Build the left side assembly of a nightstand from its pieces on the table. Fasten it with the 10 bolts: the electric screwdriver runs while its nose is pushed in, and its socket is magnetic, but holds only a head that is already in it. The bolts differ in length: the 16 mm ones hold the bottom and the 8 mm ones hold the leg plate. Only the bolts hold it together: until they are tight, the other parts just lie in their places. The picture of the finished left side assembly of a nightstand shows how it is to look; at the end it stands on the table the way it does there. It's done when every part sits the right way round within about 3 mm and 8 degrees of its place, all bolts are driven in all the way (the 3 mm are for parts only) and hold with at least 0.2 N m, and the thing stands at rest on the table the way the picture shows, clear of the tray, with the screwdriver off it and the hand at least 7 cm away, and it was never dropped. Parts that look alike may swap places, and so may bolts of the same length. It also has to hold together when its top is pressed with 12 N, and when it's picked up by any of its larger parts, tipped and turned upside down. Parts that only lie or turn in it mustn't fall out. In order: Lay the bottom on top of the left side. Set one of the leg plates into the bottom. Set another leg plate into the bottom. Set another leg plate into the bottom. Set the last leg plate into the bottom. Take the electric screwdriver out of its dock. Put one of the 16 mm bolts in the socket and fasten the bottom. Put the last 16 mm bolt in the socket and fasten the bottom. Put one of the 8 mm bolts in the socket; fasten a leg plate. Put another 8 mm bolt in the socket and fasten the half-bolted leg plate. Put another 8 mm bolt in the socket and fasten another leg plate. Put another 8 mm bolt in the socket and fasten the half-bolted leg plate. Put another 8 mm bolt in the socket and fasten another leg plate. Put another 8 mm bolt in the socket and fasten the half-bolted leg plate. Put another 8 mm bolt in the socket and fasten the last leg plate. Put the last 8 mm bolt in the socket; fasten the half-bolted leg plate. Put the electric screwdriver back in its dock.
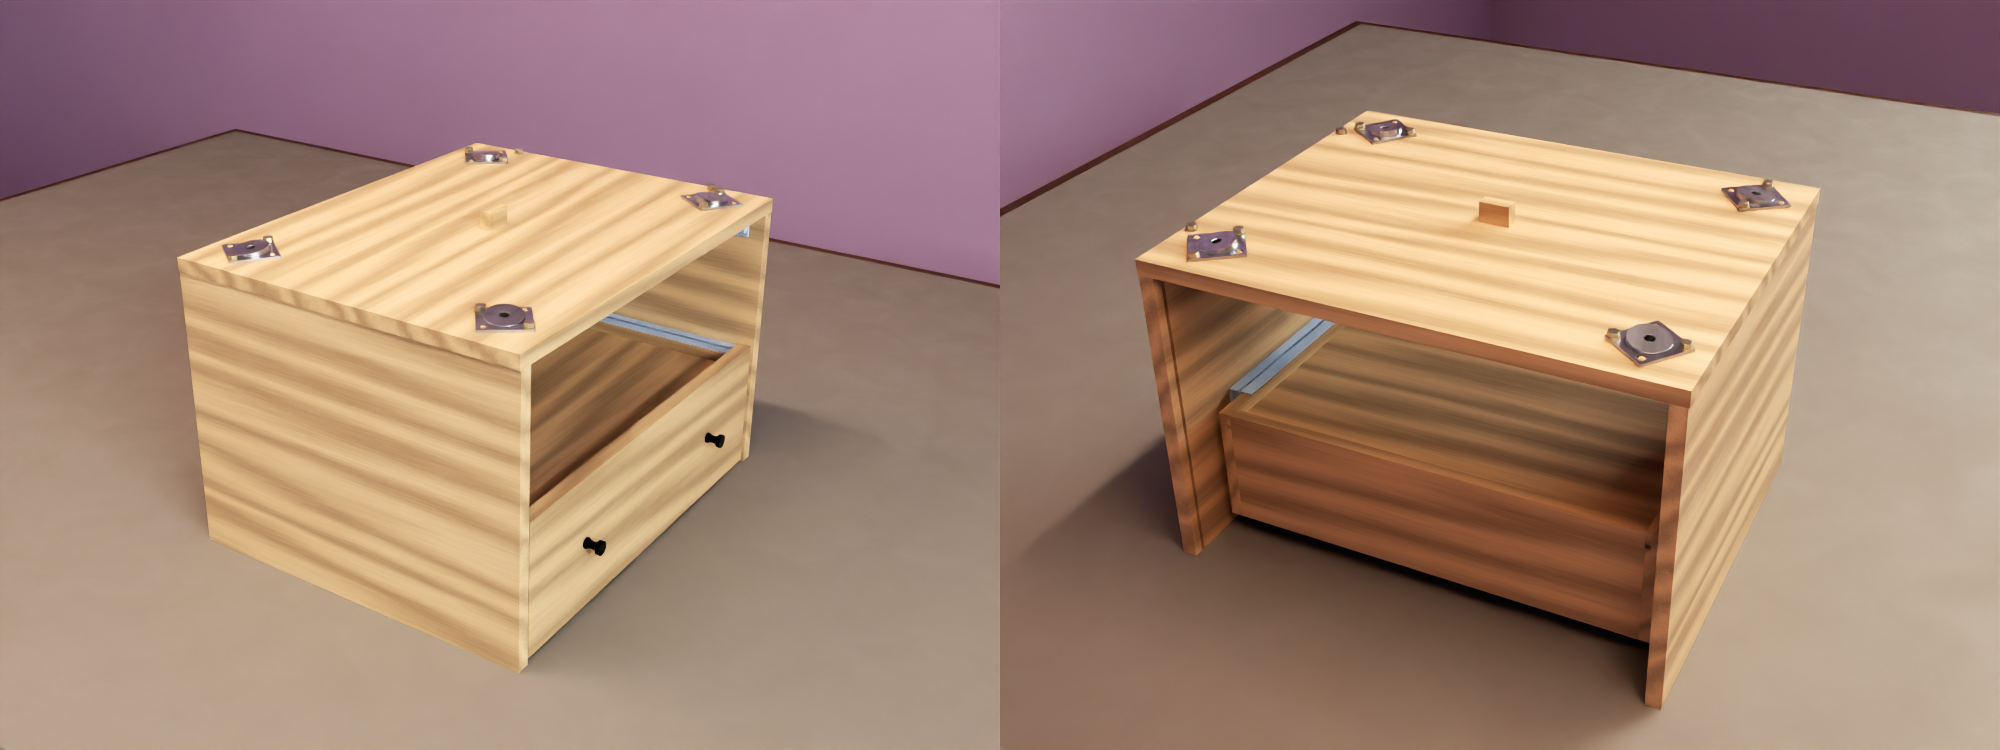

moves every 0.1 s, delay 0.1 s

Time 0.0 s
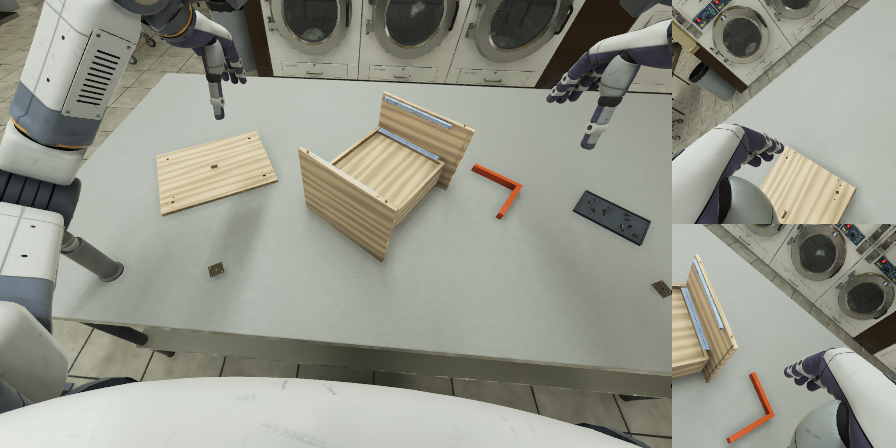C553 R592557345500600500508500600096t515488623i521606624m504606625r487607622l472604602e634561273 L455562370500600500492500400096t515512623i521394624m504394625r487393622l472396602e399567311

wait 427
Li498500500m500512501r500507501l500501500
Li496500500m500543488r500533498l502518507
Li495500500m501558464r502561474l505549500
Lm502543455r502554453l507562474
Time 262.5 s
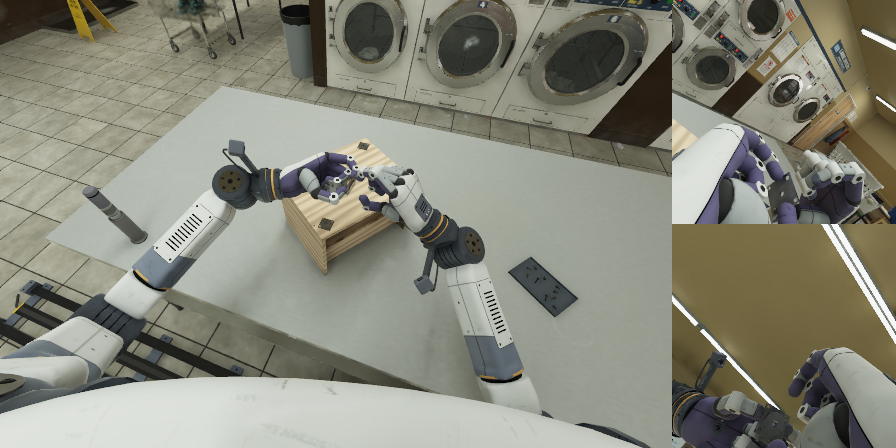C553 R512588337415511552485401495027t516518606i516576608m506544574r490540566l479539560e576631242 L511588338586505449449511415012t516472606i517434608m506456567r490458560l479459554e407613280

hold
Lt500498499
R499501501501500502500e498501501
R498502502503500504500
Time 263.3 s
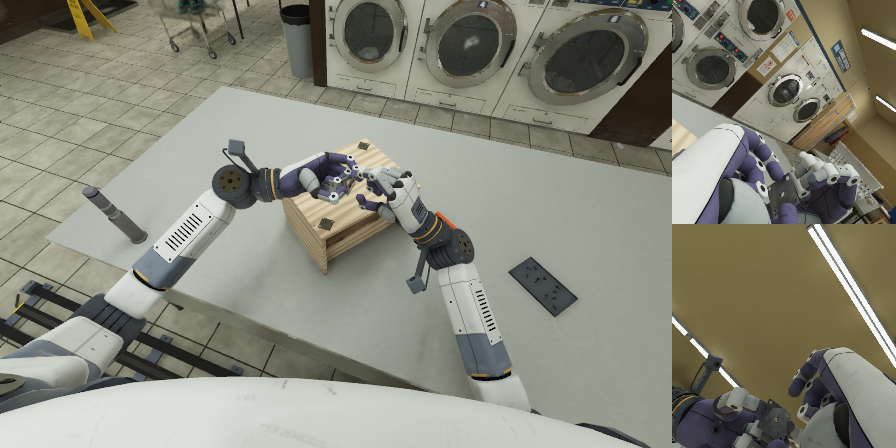C553 R511588338415502553492401490027t516518606i516576608m506544574r490540566l479539560e572632242 L511588338586505449449511415012t517472606i517434608m506456567r490458560l479459554e407613280

R493500505
R494500504
R496500502
hold
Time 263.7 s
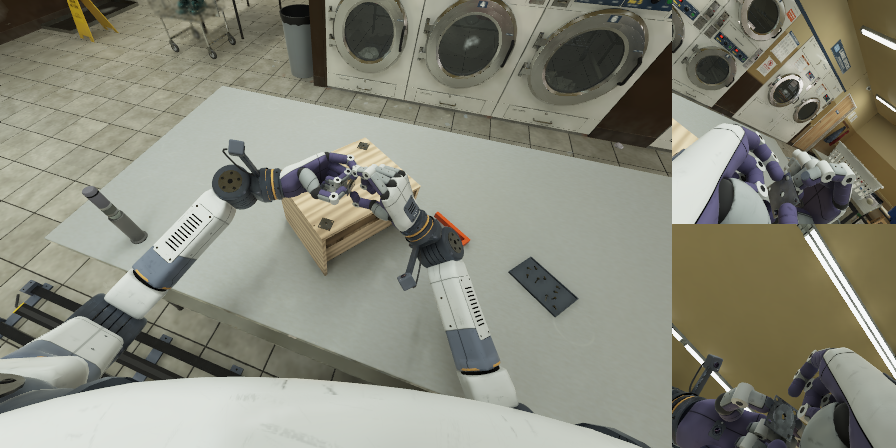C553 R509588340415499552494401488027t516518606i516576608m506544574r490540566l479539560e569632244 L511588338586505449449511415012t517472606i517434608m506456567r490458560l479459554e407613280

R500500500
Rt500502500
Rt500503499i500497499m500500499r500500499l500500499
Rt501504499i501495499m500500497r500500497l500500497
Rt501503500l501500497
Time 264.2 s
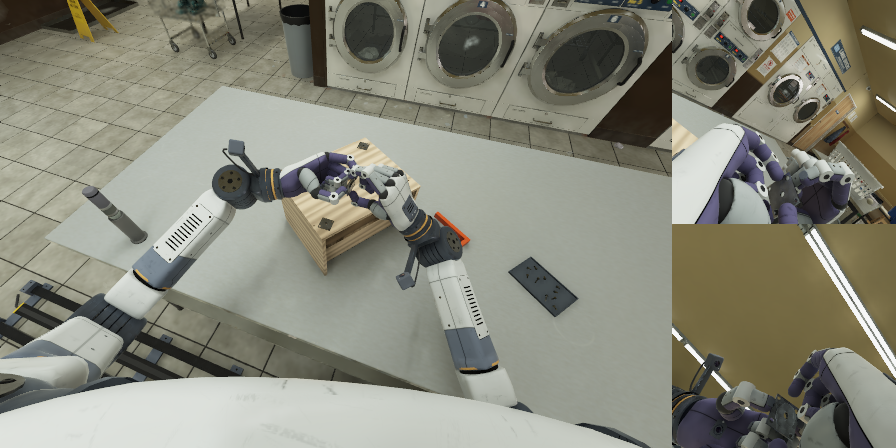C553 R508588340415499552494401488026t516519606i516576608m506544574r490540566l479539560e569632245 L511588338586505449449511415012t517472606i517434608m506456567r490458560l479459554e407613280

Rt500503500i500497500m500500497r500500497
Rt500503500i500498500m500500497r500500497l501500498
Rt500501500i500498501m500500504r500500504l499500503
Rt500499500i500499500m500500504r500500504
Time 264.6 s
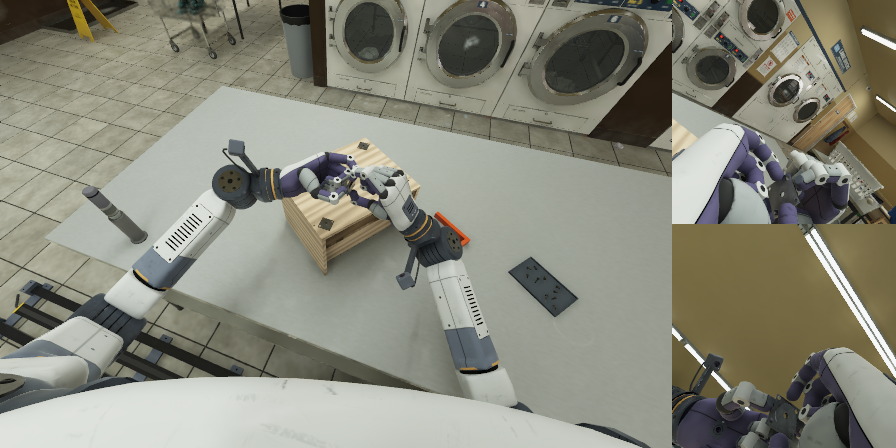C553 R508588340415499552494401488019t516523606i517570607m506544570r490540562l480539556e569632245 L511588338586505449449511415012t517472606i517434608m506456567r490458560l479459554e407613280

Rt500502500i500497500m500500502r500501502l500500501
Rt501504500i501496499m500500497r500500497l501500497
Rr500500497l501500497
Rt501503499i501497499m500500497r500500497l500500497
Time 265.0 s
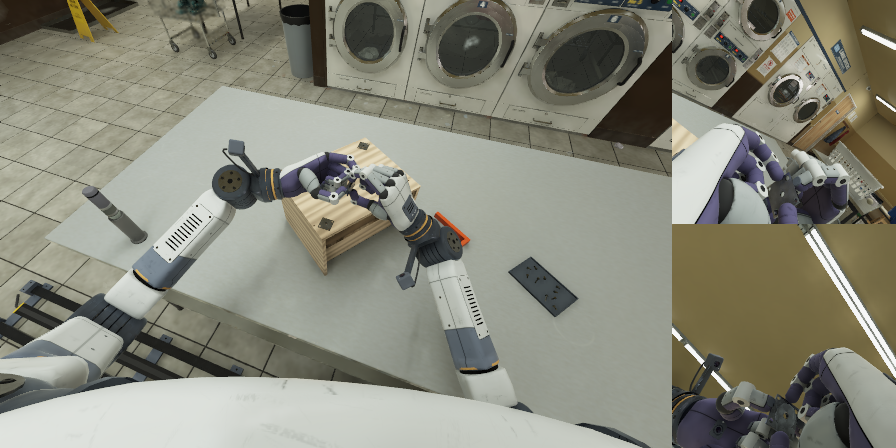C553 R508588340415499552494401488015t517525606i517568607m506544572r490540564l479539558e569632245 L511588338586505449449511415012t517472606i517434608m506456567r490458560l479459554e407613280

Rt500499500i500500501m500500503r500500503l500500503
Rt500501500i500498500m500500502r500500502l500500502
Rt500502500i500497500m500500499r500501499l500501500
Rt500503499i500496499r500500497l500500497
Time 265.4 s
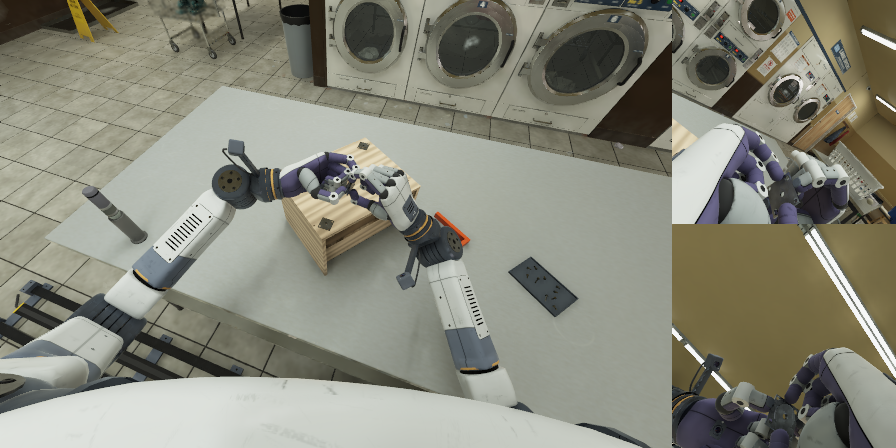C553 R508588340415499552494401488014t517526606i518567607m506544572r490540564l479539558e569632245 L510588338586505449449511415012t517472606i517434608m506456567r490458560l479459554e407613280

Rt500504499m500500497r500500497l500500498
Rm500500497r500500497l500500498
Ri501496499m500500497l500501498
Rm500500497
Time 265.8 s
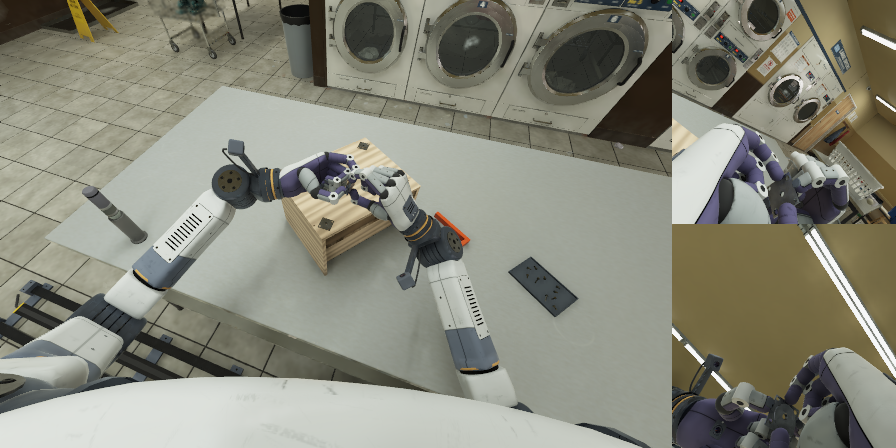C553 R508588340415499552494401488013t517527606i517566607m506544568r491540561l479539555e569632244 L510588338586505449449511415012t517472606i517434607m506456567r490458560l479459554e407613280

Rr499501499l500501499
Rm500501499l500501499
Rr500501499
Rr500501499
hold
Rm500500499 Lt500499500i500501500
Rt500502499i500496499 Lt499500500i500501500
Lt500502500i500498500
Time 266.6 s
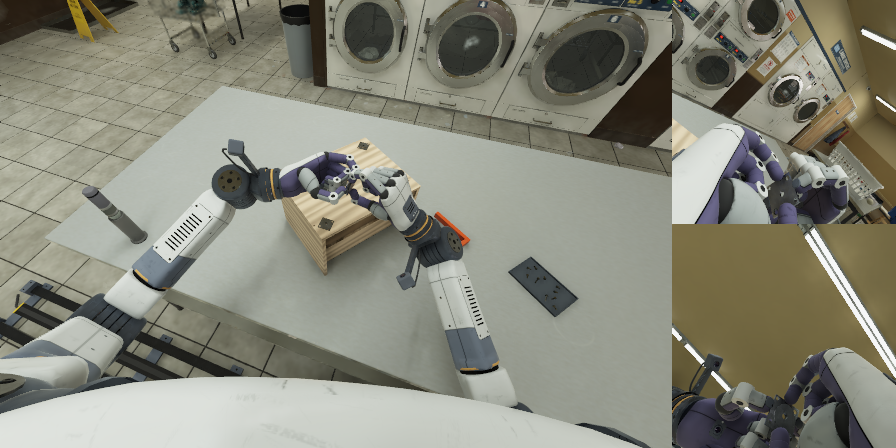C553 R508588340415499552494401488013t517527606i518566607m506545565r490542558l479541553e569632244 L510588338586505449449511415012t516472606i517434607m506456567r490458560l479459554e407613280

Ri500497499m500500501 Lt500505501i500495500
Lt499509501i499490500m500500502r500501502l500501501
Rr500500501l500500501 Lt500509501m500501504r500502503l500502503
Lt500505500i499496500m500501505r500502503l500501504
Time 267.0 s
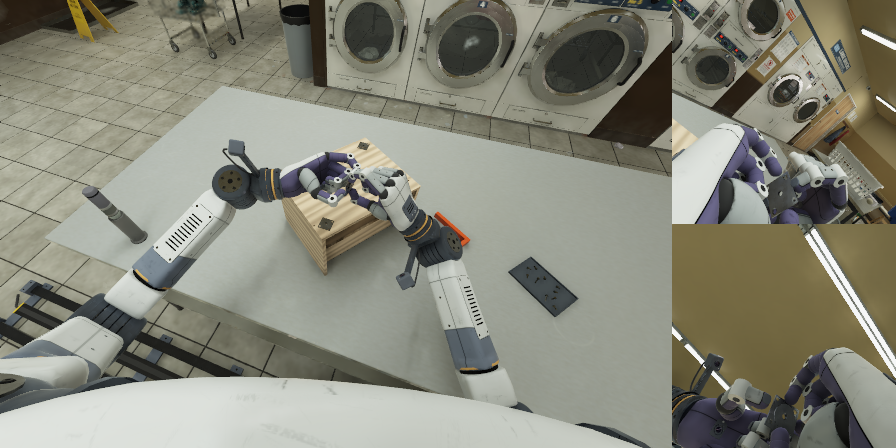C553 R508588340415499552494401488013t517527606i517566607m506545566r490542558l479541553e569632245 L511588338586505449449511415023t516479607i517427608m506456568r490459561l479460555e407613280

Rm500499501 Lm500500504r500501503l500500504
Lm500500503l500500502
Lr500500502l500500501
Ll500500501
Lr500499501
Lr500499501
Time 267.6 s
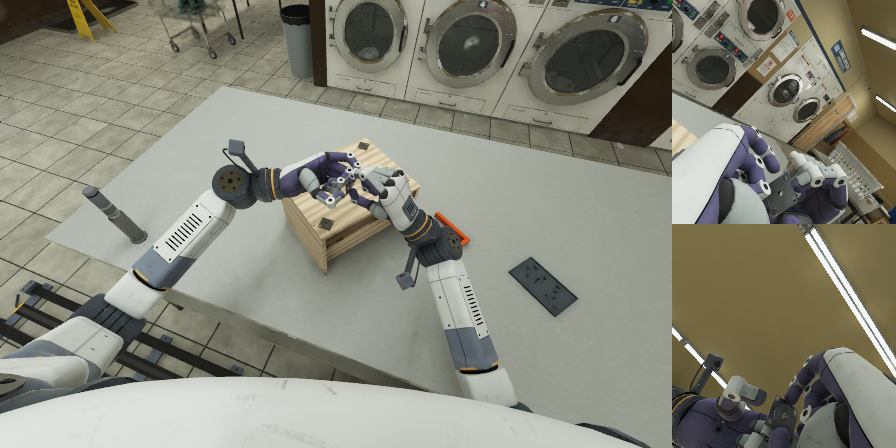C553 R508588340415499552494401488013t517527606i517566607m506544566r490542559l478541554e569632245 L511588338586505449449511415026t516482607i516424608m506457574r490460565l479461560e407613280

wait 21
R502500499 L497499502
R507500496 L491499505
R513502497499500498500 L482499510501500501500
R516504501497499493500 L473500513502500504500
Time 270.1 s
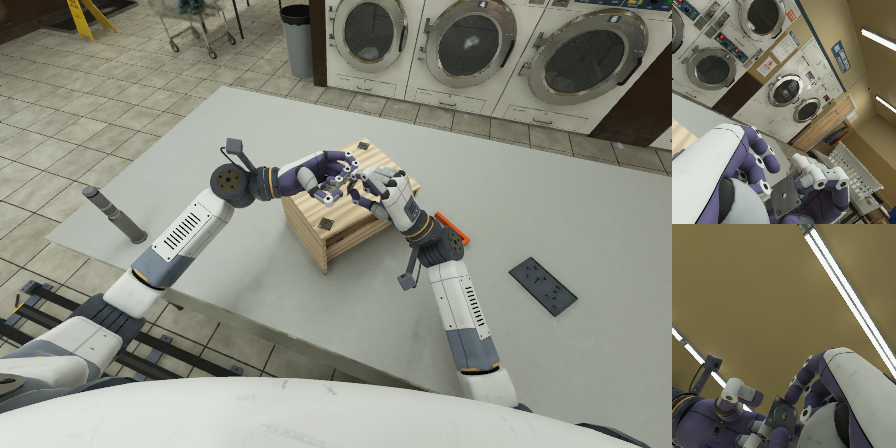C553 R509588340415499552494401488013t517527606i517566607m506544566r490542559l478541554e570632244 L509588339586505449449511415026t516482607i516424608m506457574r490460566l479461560e407613280

R517506507496498488500 L466500513504500508500
R516508513495497485500e544486518 L465501509508500512500
R515510517493497483500 L466502505510500515500
R515510517493497482500 L468503502510501516500
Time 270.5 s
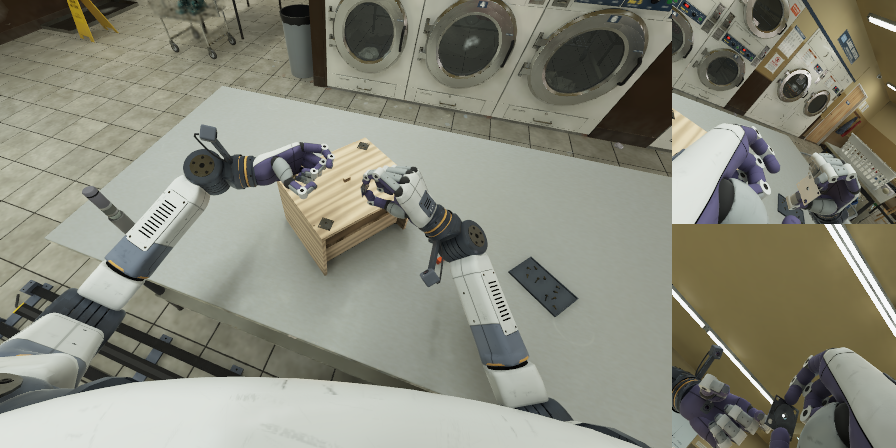C553 R516591342414514550480402493013t517527606i517566607m506544566r490542559l478541554e583629247 L496589343585517450448511415026t516482607i516424608m506457574r490460566l479461560e399607281

R514510516493497483500 L468502501510501517500e473473501
R514509517493497483500 L468502501511501517500
R514509517494497482500 L468502502511501517500
R514510517494497482500 L469503501511501517500
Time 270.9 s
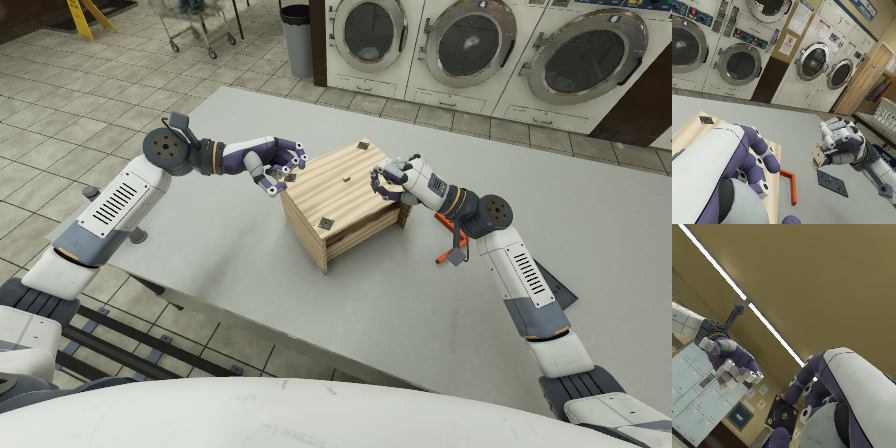C553 R522596349419540543456410501013t517527606i517566607m506544566r490542559l478541554e599619258 L482591344577544454445511417026t516482607i516424608m506457574r490460566l479461560e388596281

R513511517493497483500 L470504501511501517500
R513510517493497483500 L470504501511501517500
R513509518493497482500 L469503501510500517500
R513510518493497482500e512470527 L469503501511500517500
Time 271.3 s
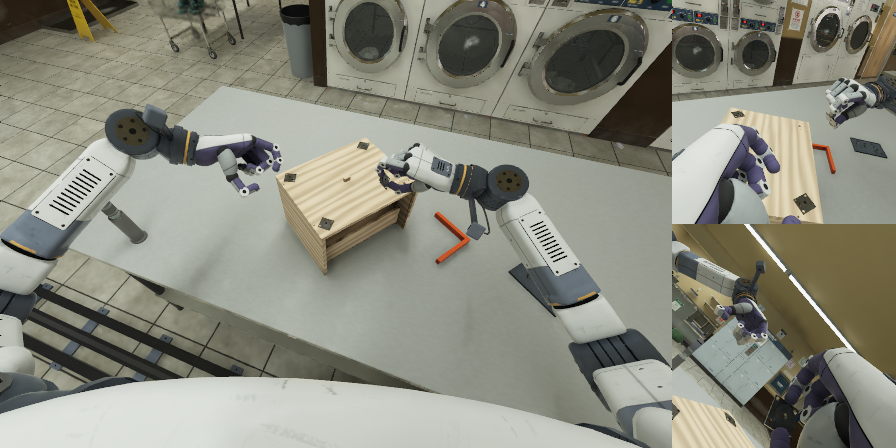C553 R528602356430563535435424506013t517527606i517566608m506544566r490542559l478541554e608608268 L469593345563568462441509420026t516482607i516424608m506457574r490460566l479461560e381587279

R513510517494497482500 L469504501511501516500
R513510517494497482500 L470504501510501517500
R513510518493497482500 L469504501510501517500
R512510518493497482500 L470504501511501517500
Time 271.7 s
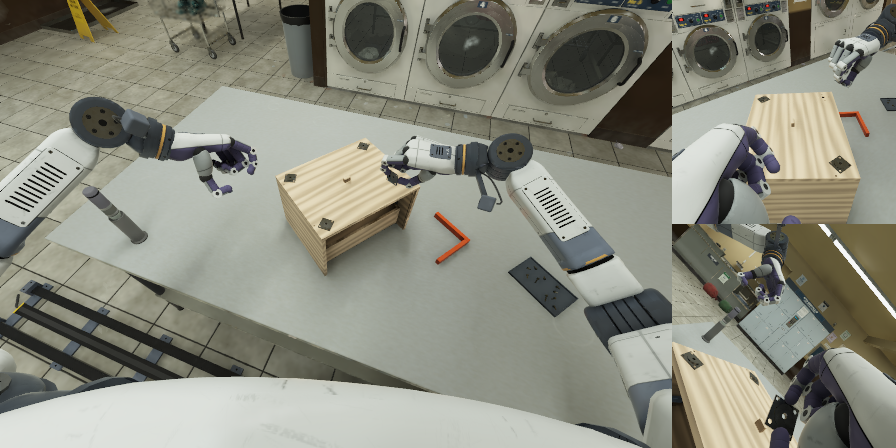C553 R533606362445580526419442509013t517527606i517566608m506544566r490542559l478541554e612597279 L457595346547584472439508421026t516482607i516424608m506457574r490460566l479461560e375579275

R512511518493497482500 L470505500511501517500
R512511518494497482500 L469505500511500517500
R513512517494497483500 L470505500510500516500
R512512517493497483500 L472505500510501516500
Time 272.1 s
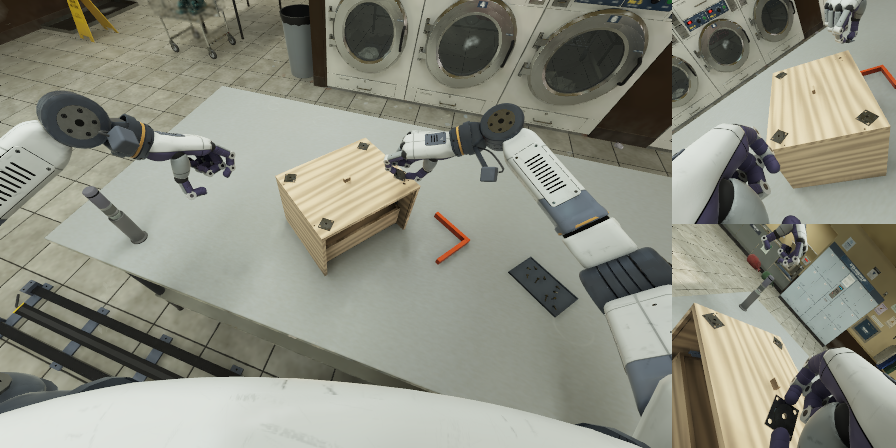C553 R540612370470594515406468510013t517527606i517566608m506544566r490542559l478541554e608588290 L441598347521597488437504423026t516482607i516424608m506457574r490460566l479461560e370571269

R511513517493497483500 L476504500508501514500
R509514515495497485500 L483503500506500510500
R507515511497498489500 L490502500504500505500
R505517506498499493500 L496501500
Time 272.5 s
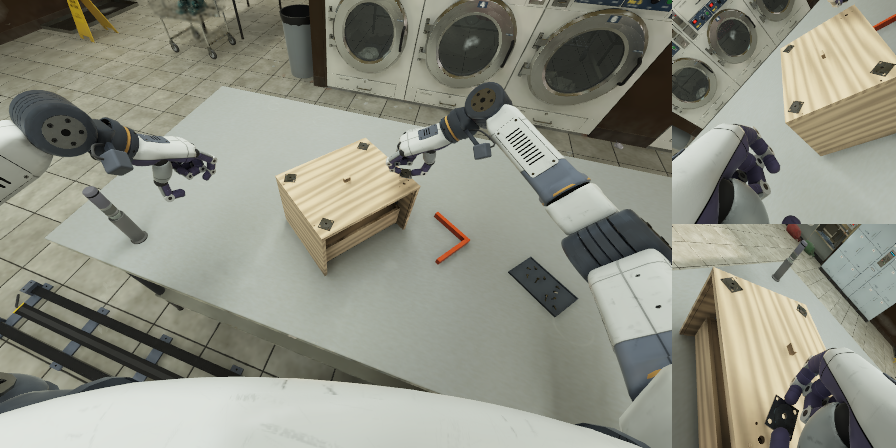C553 R546618377492600505401492507012t517527606i517566607m506544566r490542559l478541554e601581300 L431600347502600499436500423026t516482607i516424608m506457574r490460566l479461560e366564264

R502517502499499496500
R501515501
R500511501
R500506500
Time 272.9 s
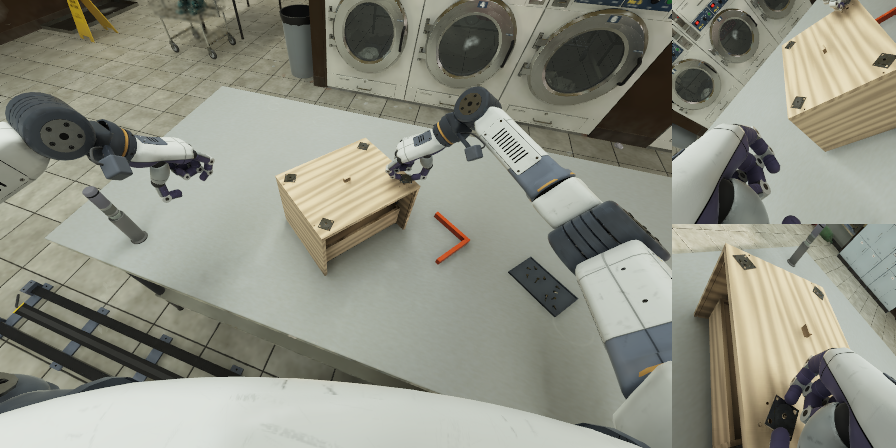C553 R547624378499600503400499506012t517527606i517566607m506544566r490542559l478541554e597581302 L429600347500600501436501423026t516482607i516424608m506457574r490460566l479461560e366563263

hold
hold
hold
hold
hold
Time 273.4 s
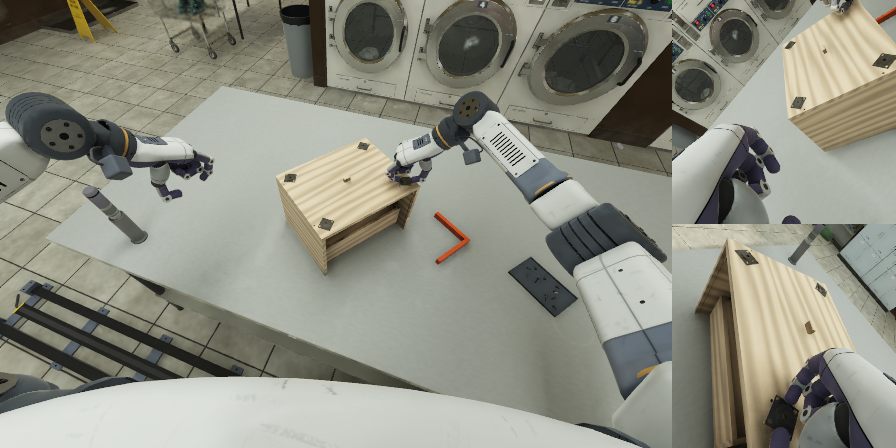C553 R547626378499600503400499506012t517527606i517566607m506544566r490542559l478541554e597581302 L429600347500600501436501423026t516482607i516424608m506457574r490460566l479461560e366563263

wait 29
R500502500499500500500
R499504500498500500500
R499505500
R500504500
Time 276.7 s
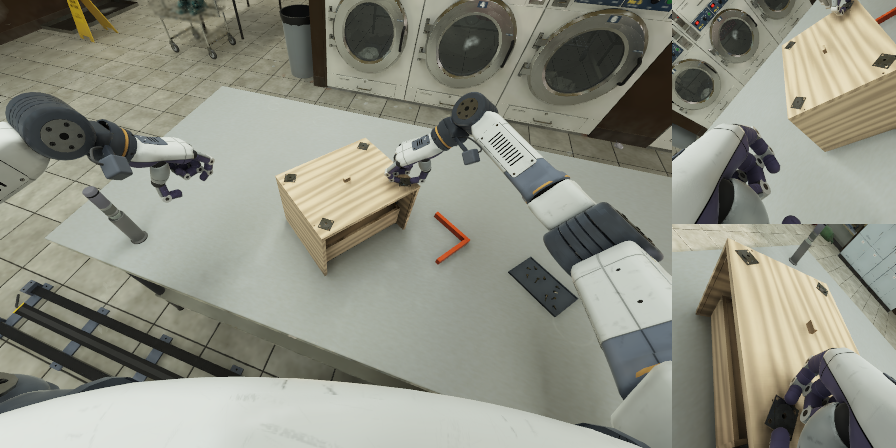C553 R547627378499600501400499506012t517527606i517566607m506544566r490542559l478541554e596581303 L429600347500600501436501423026t516482607i516424608m506457574r490460566l479461560e366563263

hold
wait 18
R500501500
R500503500
R500505500
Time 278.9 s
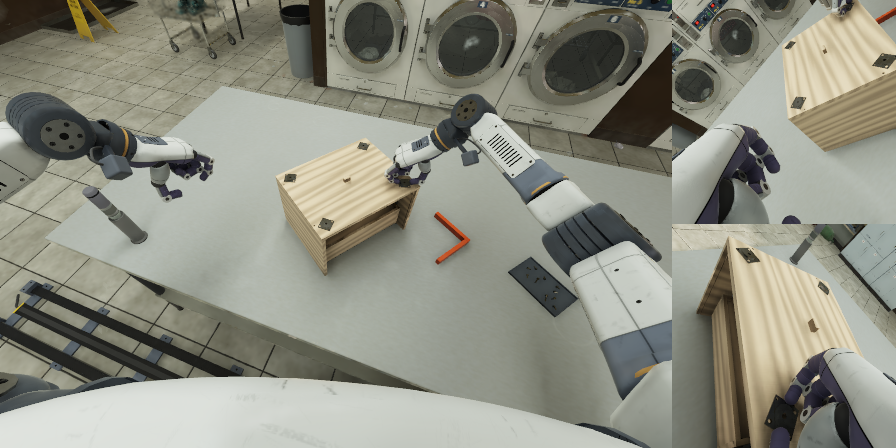C553 R547628378499600501400499506012t517527606i517566607m506544566r490542559l478541554e596582303 L429600347500600501436501423026t516482607i516424608m506457574r490460566l479461560e366563263

R500506500i500497500
Rt500501500i500498500
R500507500499500500500t500500501i500499500
Rt500498500i500502500
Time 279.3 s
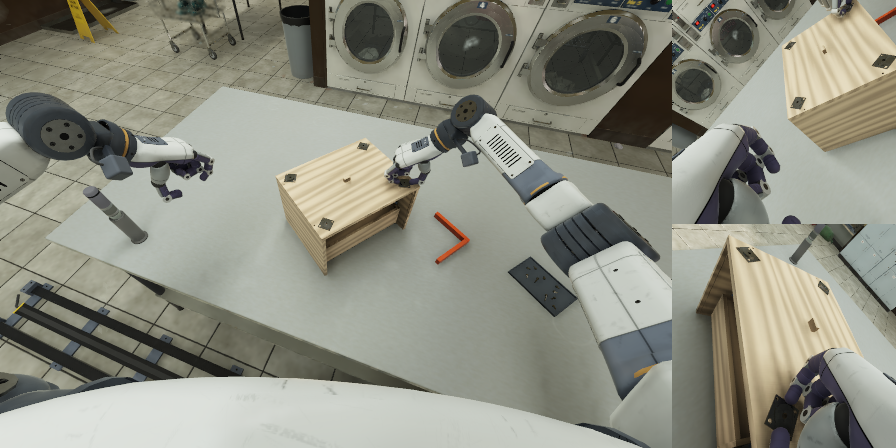C553 R547628379498600501400498506013t517527606i517566607m506544566r490542559l478541554e596582303 L430600347500600501436501423026t516482607i516424608m506457574r490460566l479461560e366563264

R500506500
hold
Rt499497501i499503501
R501506500t499496501i499504501
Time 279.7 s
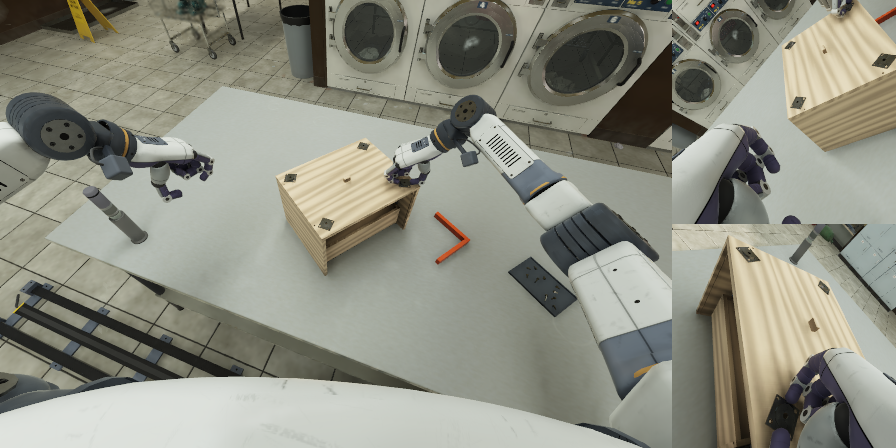C553 R547629378499600501400498506014t517527605i518567606m506544566r490542559l478541554e596582303 L430600347500600501436501423026t516482607i516424608m506457574r490460566l479461560e366563264

Rt499496502
Rt500492502i499508502m500500503r500500502l500500502
Rt500492503i499509503m500500505l501498503
R501507500t500491503m500500506l500499503
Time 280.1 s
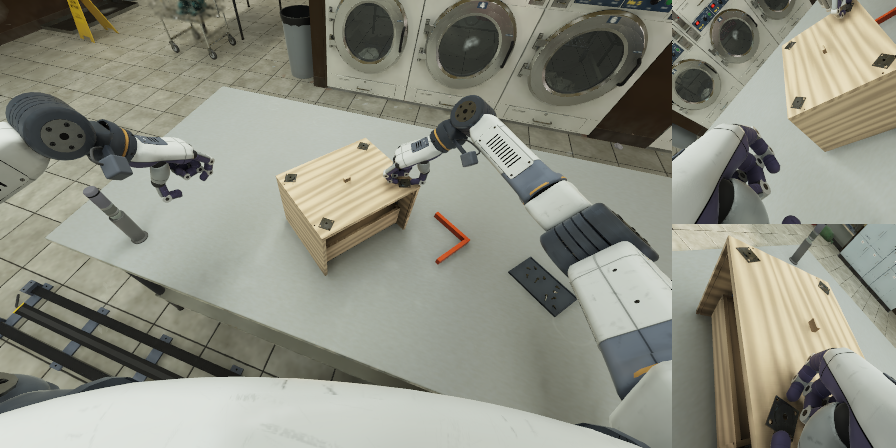C553 R547629379498600501400498506019t516523605i517571606m506544568r490542560l478541555e596582303 L430600347500600501436501423026t516482607i516424608m506457574r490460566l479461560e366563264

Ri499506502r500499505l500499504
R502508500t499491501i499508501m500500503r500498504l500499502
Rt499490501i498507501r500499504l500499502
R503508500
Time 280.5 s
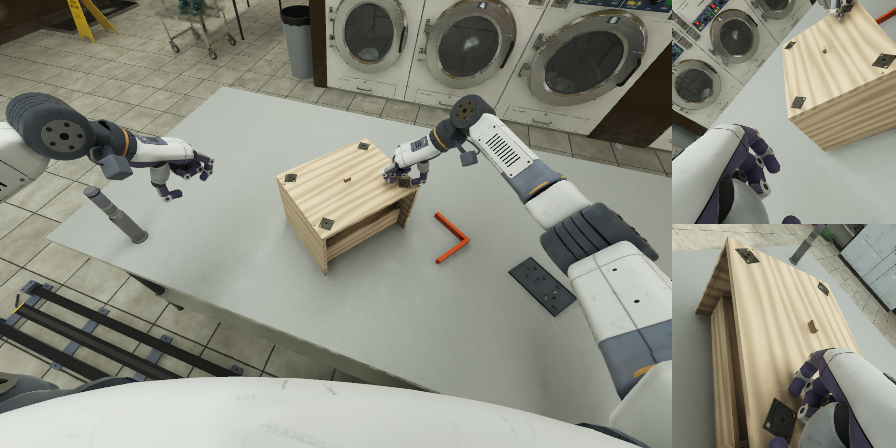C553 R547628379498600501400498506025t516520607i516576607m506544573r490541564l479539559e596582303 L430600347500600501436501423026t516482607i516424608m506457574r490460566l479461560e366563264

Rt501494501
Rt501501499i500496499m500500499r500500499l501501499
Rt501502499m500500497r500500497l501501498
Ri501495499l501500497
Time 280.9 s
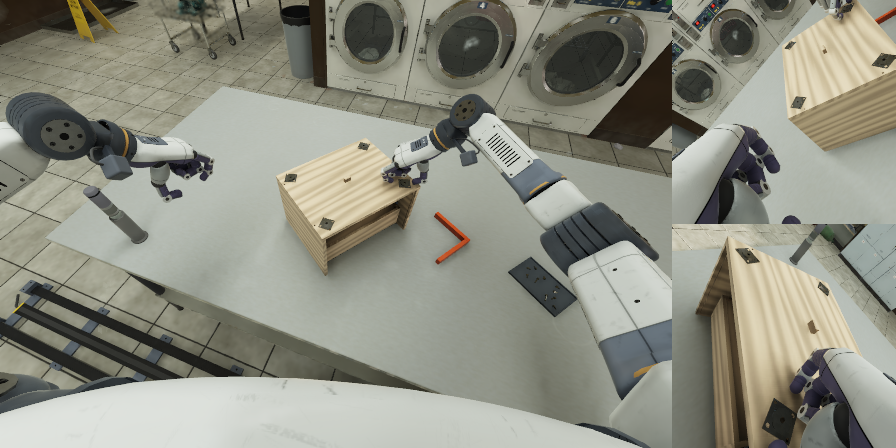C553 R547628379499600501400499506029t515518607i516580608m506544574r490540566l479539559e596582303 L430600347500600501436501423026t516482607i516424608m506457574r490460566l479461560e366563264

R502507500t501501500m500500497r500500497l500500498e484523496
Ri500497500m500500497r500500497l500500498
Rm500500497
Rt501499501r500501499l500501499
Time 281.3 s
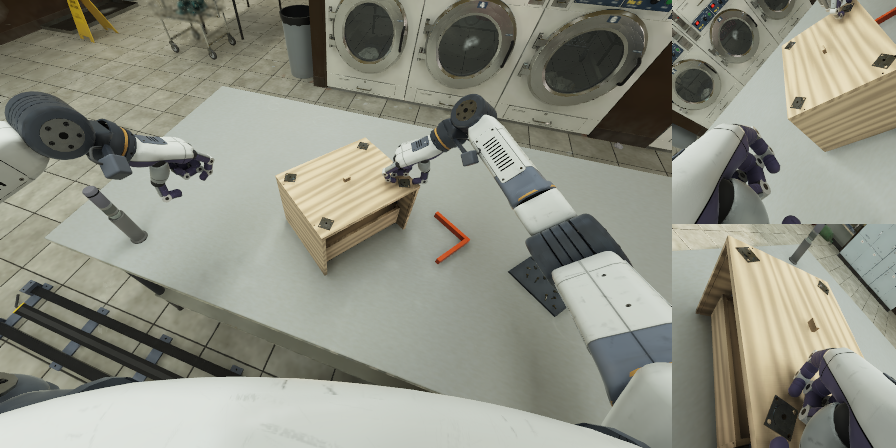C553 R547628379499600501400499506024t516520606i516575606m506544569r490540561l479540556e592587302 L430599347500600501436501423026t516482607i516424608m506457574r490460566l479461560e366563264

Ri500500501
Rm500500501r500500501l500500501
Rt501498501m500500502
Rt500498501i500501501m500500503r500500502l500499502
Rr500500502
Rm500500502
Rr500500501l500500501
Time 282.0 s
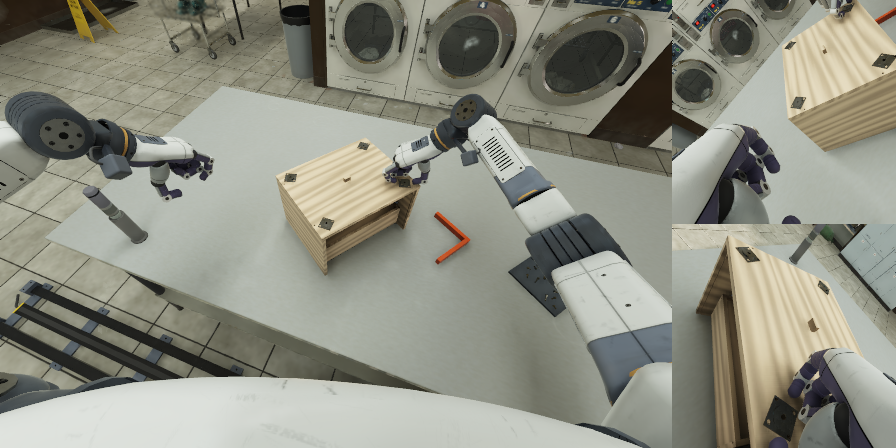C553 R547628379499600501400499506024t516520606i517574607m506544571r490541563l479539557e592587303 L430599347500600501436501423026t516482607i516424608m506457574r490460566l479461560e366563264

Rr500500501
Rm500500501
Rl500500501
hold
hold
hold
hold
Rr500500501
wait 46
Lt500500501i500499503m500500502
Lt501505509i500492511m500499514r500501506l500501501
Lt502515515i501481516m498486535r499500526l501503516
